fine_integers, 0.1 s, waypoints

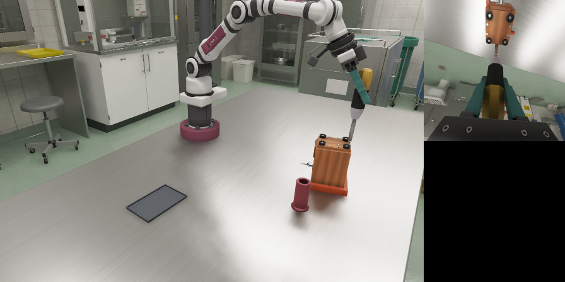R 618 -60 290, 50 14 -85, -27 96 0, 33. Camera 745 -935 530, -53 73 -43, 81 59 0
61792,-6002,28979,-3571,25694,954,3349

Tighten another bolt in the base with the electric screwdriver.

61792,-6002,28779,-3677,25683,810,50
